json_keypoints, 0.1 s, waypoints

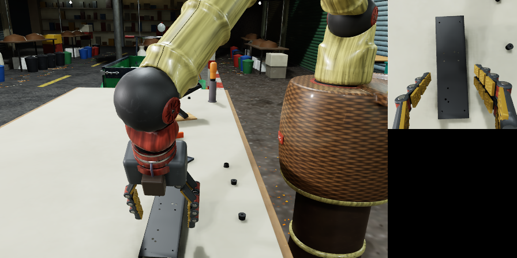R 530 470 61, -2 -45 -89, -100 3 0, 89. Base. Camera 467 991 400, 2 -95 -31, -100 -2 1
{"arm": {"points": [532.2, 524.9, 167.4, 584.3, 468.7, 60.3, 475.6, 472.1, 60.8]}, "base": [0.0, 0.0, 0.000]}

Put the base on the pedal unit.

{"arm": {"points": [531.6, 524.5, 153.7, 581.7, 468.7, 46.5, 477.8, 472.6, 46.4]}, "base": [0.0, 0.7, 0.000]}
